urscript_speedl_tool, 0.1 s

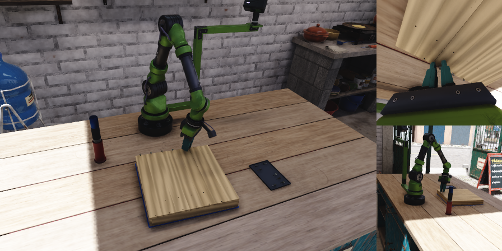R 27 685 896, -18 98 10, -46 1 -89, 14. Camera 751, 3 55 84, 100 -5 0

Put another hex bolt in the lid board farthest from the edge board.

speedl(in_tool([0.081, -0.014, -0.072, 0.28, 0.31, -0.46]), a=5)
rq_move(217)
